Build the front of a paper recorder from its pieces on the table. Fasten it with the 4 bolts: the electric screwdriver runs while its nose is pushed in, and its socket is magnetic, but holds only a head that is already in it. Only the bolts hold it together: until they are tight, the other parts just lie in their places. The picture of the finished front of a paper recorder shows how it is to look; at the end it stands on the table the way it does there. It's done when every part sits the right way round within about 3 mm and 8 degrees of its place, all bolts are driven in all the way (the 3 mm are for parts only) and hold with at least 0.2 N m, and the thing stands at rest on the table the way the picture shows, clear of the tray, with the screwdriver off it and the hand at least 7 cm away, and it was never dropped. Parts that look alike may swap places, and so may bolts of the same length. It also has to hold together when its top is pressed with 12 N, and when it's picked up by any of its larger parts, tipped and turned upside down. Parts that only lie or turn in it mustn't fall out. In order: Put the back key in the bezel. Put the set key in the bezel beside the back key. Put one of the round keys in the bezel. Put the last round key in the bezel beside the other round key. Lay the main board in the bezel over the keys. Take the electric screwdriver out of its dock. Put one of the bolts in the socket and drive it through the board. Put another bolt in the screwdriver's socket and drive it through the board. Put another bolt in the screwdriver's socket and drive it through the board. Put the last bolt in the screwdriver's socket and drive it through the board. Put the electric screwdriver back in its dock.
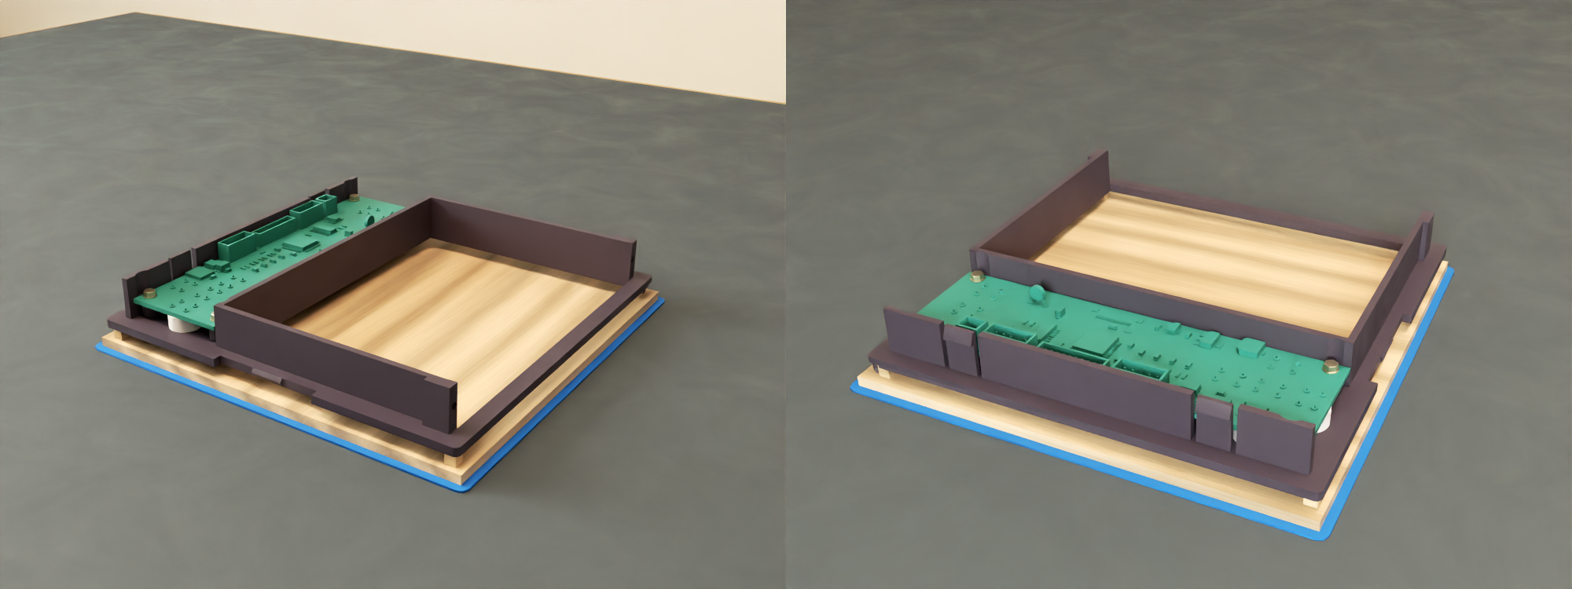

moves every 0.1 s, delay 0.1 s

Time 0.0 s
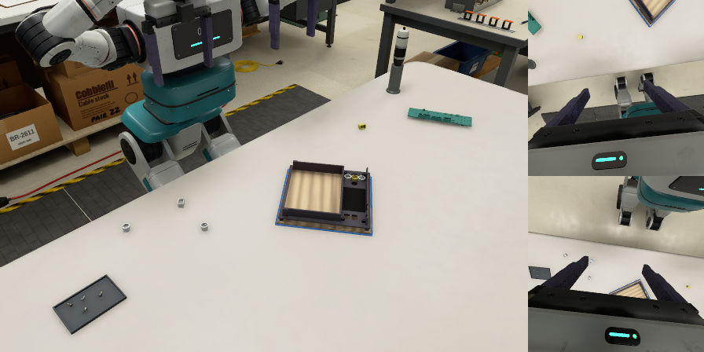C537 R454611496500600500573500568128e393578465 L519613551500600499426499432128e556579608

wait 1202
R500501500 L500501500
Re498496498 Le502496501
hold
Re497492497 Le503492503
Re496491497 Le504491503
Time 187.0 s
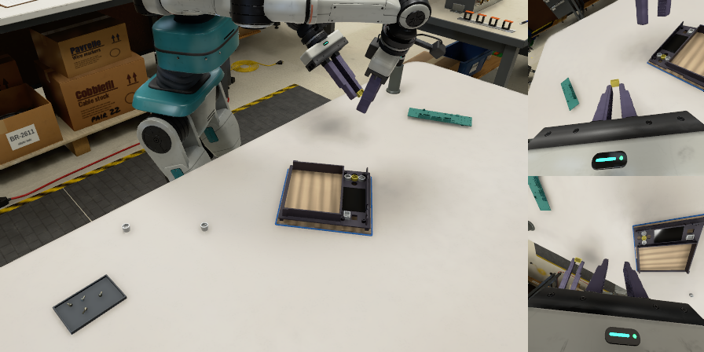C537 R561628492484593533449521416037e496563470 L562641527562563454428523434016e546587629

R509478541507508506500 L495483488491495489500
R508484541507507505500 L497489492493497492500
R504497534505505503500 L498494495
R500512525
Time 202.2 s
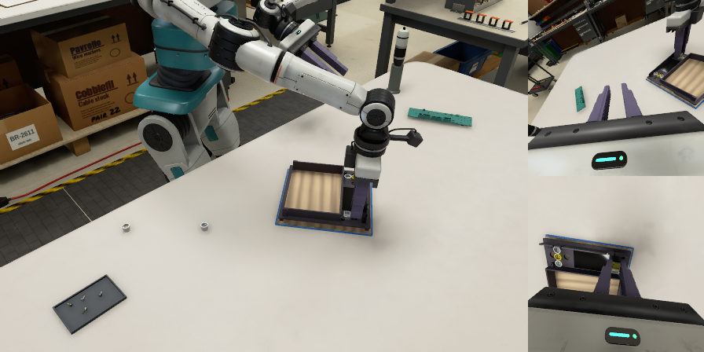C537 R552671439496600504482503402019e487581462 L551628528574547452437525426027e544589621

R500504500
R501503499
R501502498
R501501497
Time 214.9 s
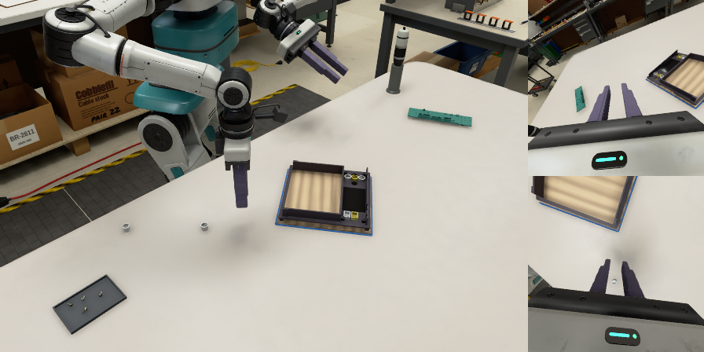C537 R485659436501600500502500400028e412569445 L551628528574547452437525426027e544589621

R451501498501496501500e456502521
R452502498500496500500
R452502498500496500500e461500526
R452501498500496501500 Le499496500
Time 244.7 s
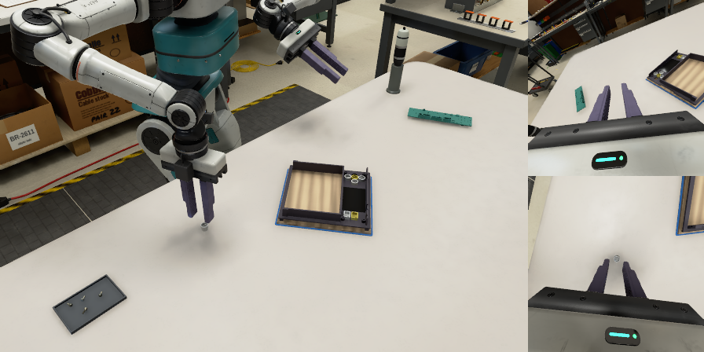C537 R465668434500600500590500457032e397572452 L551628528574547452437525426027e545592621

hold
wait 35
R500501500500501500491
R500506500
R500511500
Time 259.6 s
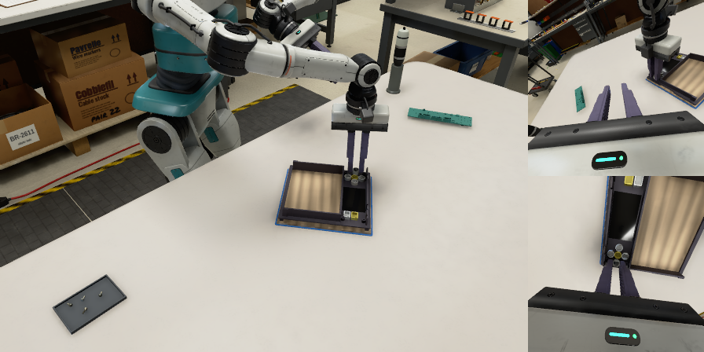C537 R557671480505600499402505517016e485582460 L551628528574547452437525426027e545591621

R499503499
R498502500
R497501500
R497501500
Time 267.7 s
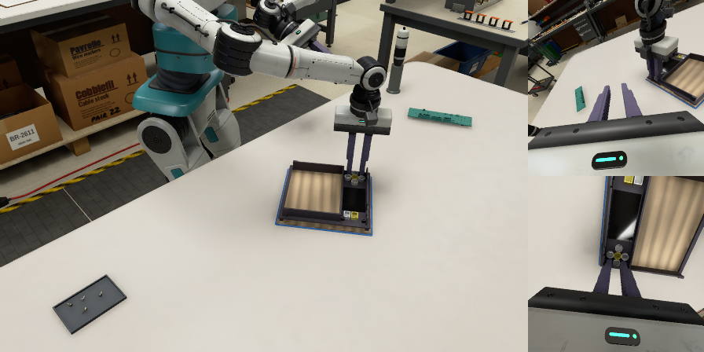C537 R557672480500600500401500517020e487583462 L551628528574547452437525426027e545591621

R500491500 L503505516505502506500
R501485501 L505508527508503509500
R501480500 L506512537510503512500e505487541
R500476500 L506514542511504514500
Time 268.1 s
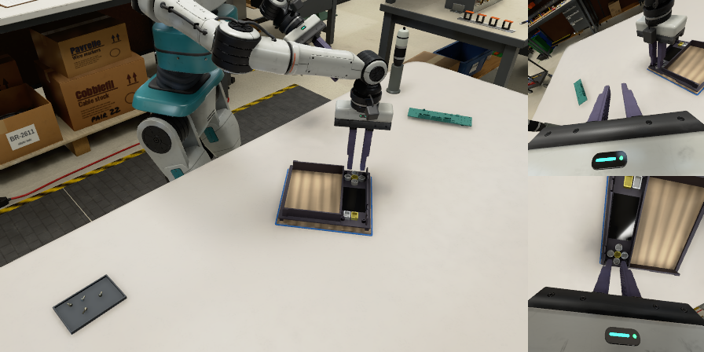C537 R557667480500600500401500517020e487582462 L552631537567558455432525431027e546589629

R500476500 L506515544512504515500
R500480500 L505516546513504515500
R500487500 L505515546513504515500e494483543
R500493499 L504515546513505515500
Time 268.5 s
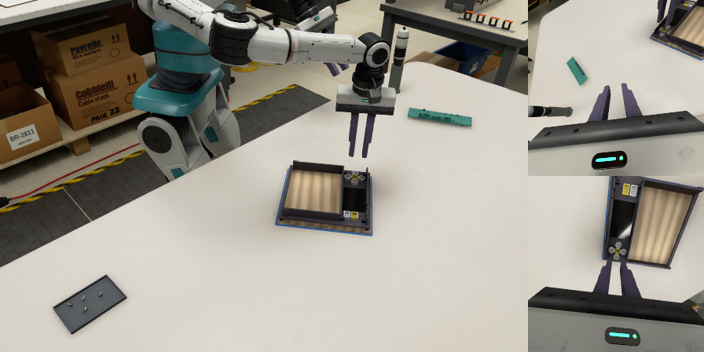C537 R557658480500600500402500517020e486577460 L555638557550579463423521440027e546583650

L504515546513504515500
R500500500 L504515545513504515500
L504514545513504515500
L504513546513504515500
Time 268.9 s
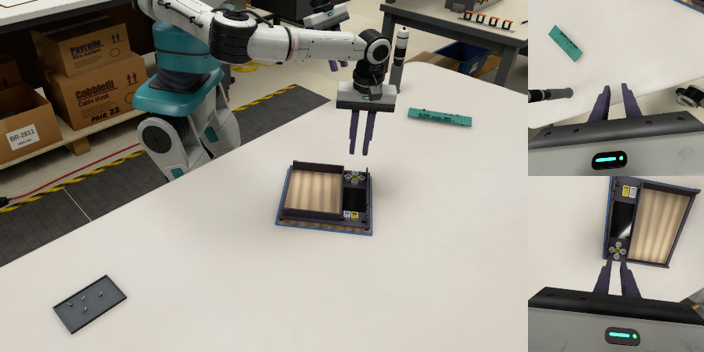C537 R557657479500600500402500517020e486576460 L557644576528593477415513449027e542577665

L504511546513504515500
L503509540511504513500e496493509
Re500499500 L503508534510504511500
L503505526508502508500e499498502
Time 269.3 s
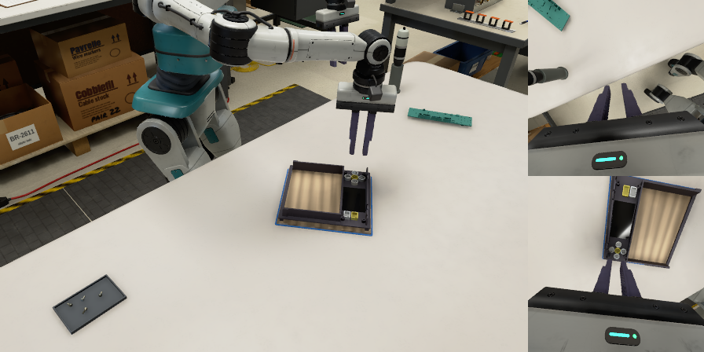C537 R557657479500600500402500517020e486577460 L559649596505600494410502456027e538574673

L503503518505501506500
L501503510503501503500
hold
hold
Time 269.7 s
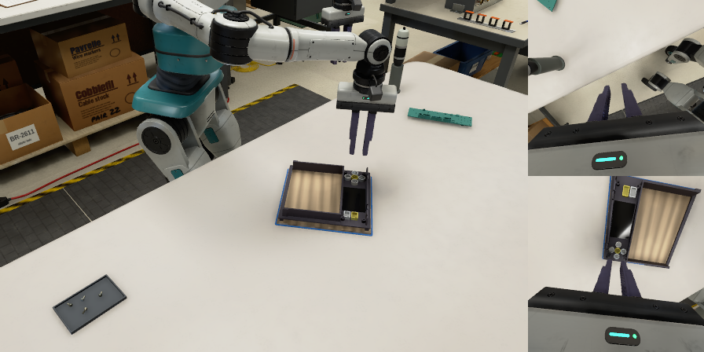C537 R557657479500600500401500517020e486577460 L560650601500600499409499458027e538574674

L500500500
hold
hold
R499500499 L500500499 B497500496
R496500495500501500500 L501500495500501500500 B487500486
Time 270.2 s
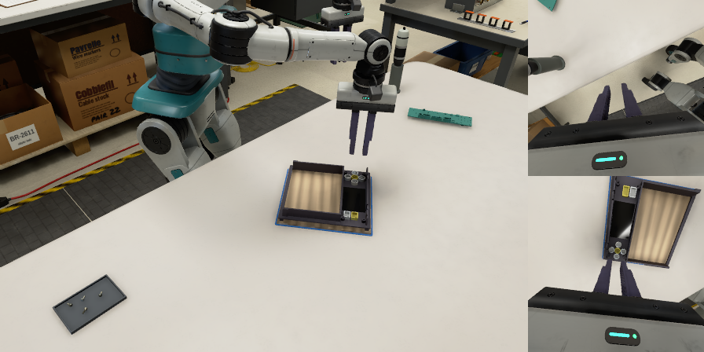C537 R557657479500600500402500517020e486577460 L560650601500600499409500458027e538574673

R488500488500503500500 L501499488500503500500 B473501472
R480499481500505500500 L500498480500505500500 B460501458
R477498478500506499500 L500498476500505500500 B450502448
R478499480500505499500 L500500476500505499500 B443503440
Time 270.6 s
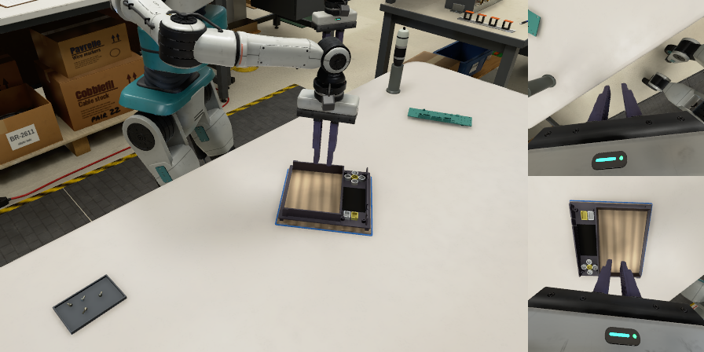C537 R528657467500600500405500532020e461577457 L549650587499600499404499472027e537575664

R482499486500504500500 L498500482500504499500 B440504436
R487499492 L498500488500503500500 B441504436
L500500495 B444503441
R503501502 L501501503499499500500 B451502448
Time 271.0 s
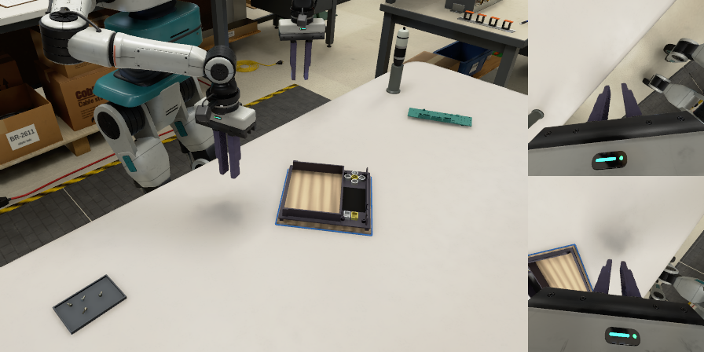C537 R472657459500600500416500554020e405576463 L523649570499600500400499496027e529575646

R512500506500498501500 L503500510499498500500 B461502459
R520500509500497501500 L506501516500497500500 B474501471
R527501512500495501500 L509502520500495500500 B488500486
R528502511500495500500 L508501522500494500500 B502500494
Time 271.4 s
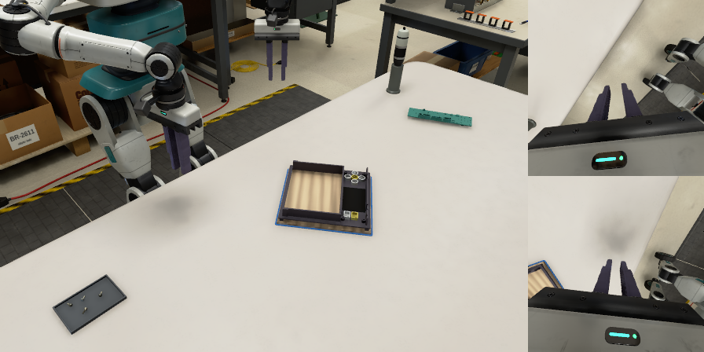C537 R450656464500600500420500560020e378577475 L508649571500600499400500504027e520575644

R522501509500496500500 L507501517500496500500 B514500492
R509501503 L503501506 B525500483
R495501496500501500500 L499500495501501501500 B535499475
R487501493500503500500 L497500488501503501500 B545498467
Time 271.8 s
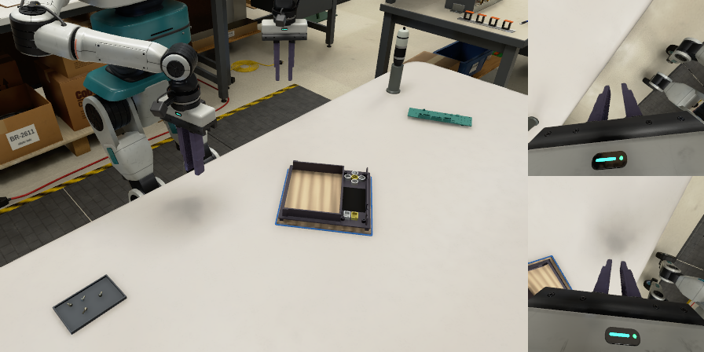C537 R457657460500600500420500560020e385577474 L515650567500600499400500503027e525575645

R485501494500503500500 L497501487500503500500e500497487 B553498462
R486501495501503500500 L497501489500502500500 B558498457
R489501497 L497500491500502500500 B562498454
R491501498500502500500 L497500493500502500500 B565497453
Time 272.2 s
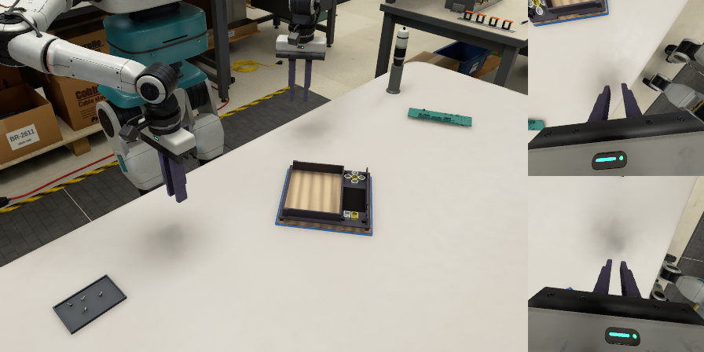C537 R450657435500600500431500572020e381576460 L524650532499600499402499518027e544575609

R495501499 L499500495 B565497453
R497500499 L499500498500501500500 B563497454
R500500501 L499500501 B559497457
R504500501500499500500 L501499503500499500500 B552498462
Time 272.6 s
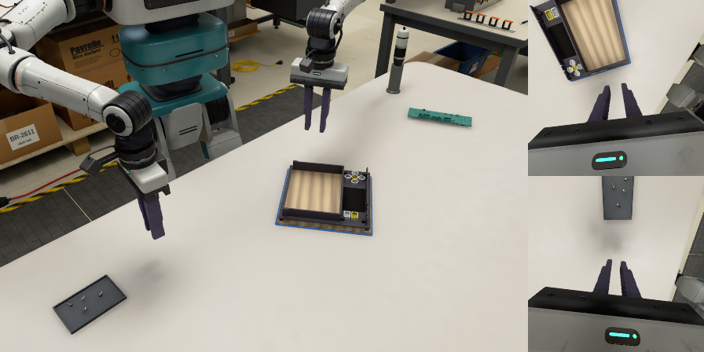C537 R443657406500600500444500583020e377576440 L532650489499600499407499536027e566575556

R508500501500498500500 L503500505500498500500 B544499467
R510499501500498500500 L505499508499498500500 B535499474
R513499501500498500500 L506499510499497499500 B525499482
R516499501500497500500 L507499511500497499500 B514500490
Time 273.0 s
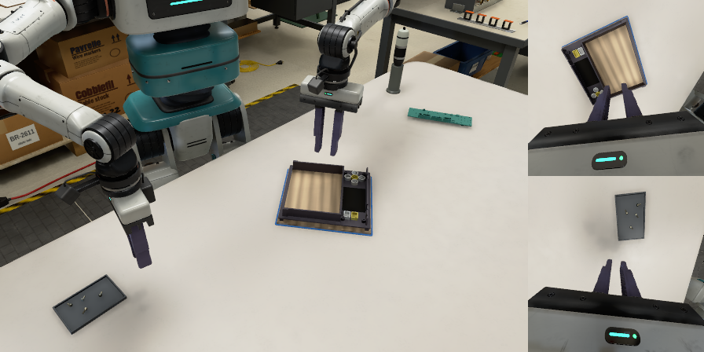C537 R442657393500600500448500586020e378576432 L536650470499600499408499540027e573575537

R517498501500496500500 L508500512500497500500
R516498501499497500500 L508500511500497501500
R512499501499498500500 L505500509500497500500
R506501499 L502500504
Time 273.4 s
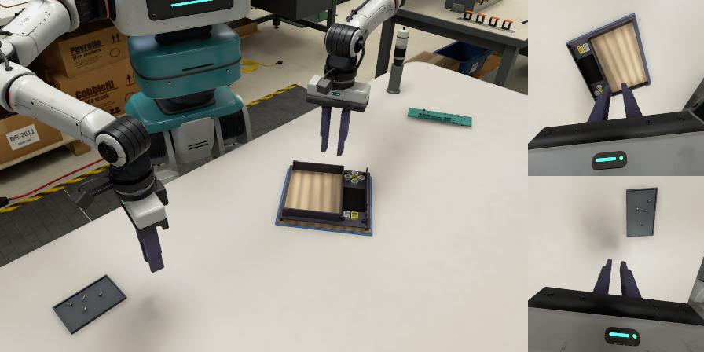C537 R448657391500600500445500584020e385577429 L539650472499600499407499537027e576575537

R503501499500499500500 L501500501
R501500500
hold
L500500500
hold
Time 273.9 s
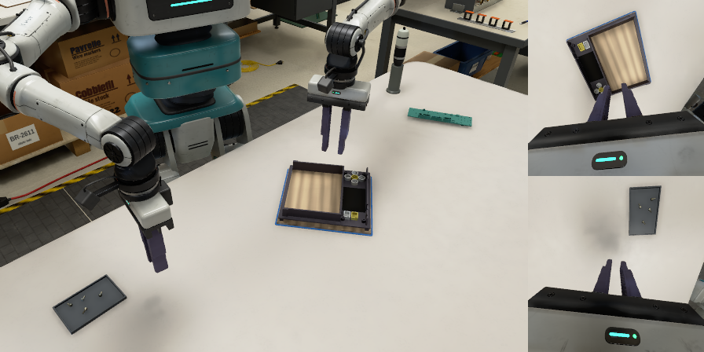C537 R449657391500600500444500583020e386577429 L540650473500600499407500536027e577575538

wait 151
R497501500500496500500 L506500505
R494501500500491500505 L514501512500500500512
R489502501500484500500 L523501521
R486502501500479500500 L530501528500500500520
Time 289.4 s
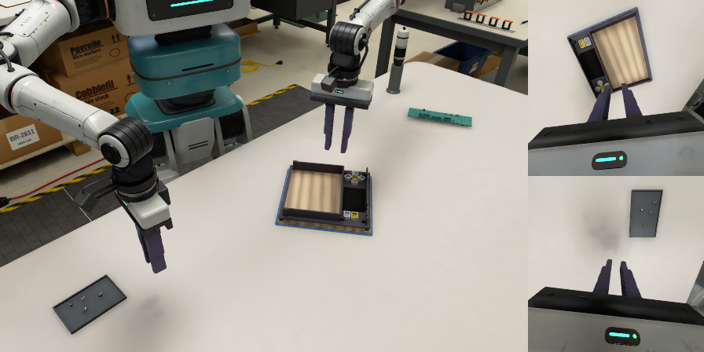C537 R448657391500600500439500579020e385577429 L543650475500600499407500536027e578575542

R484503501500476500500 L534502533
R483503501500474500508 L535502535500499500508
R482503501500473500500 L535501535
R482503501500473500500 L536501534500500500509
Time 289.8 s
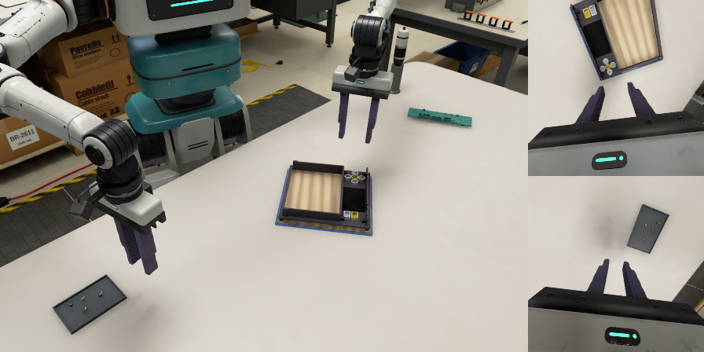C537 R441658391500600500415500553033e379577430 L557650489499600499407500536055e580574560

R482503501500474500500 L537502534
R482504501500474500507 L537502534501500500508
R479507501500475500500 L536502534
R474511500500477500500 L535501534501499499509
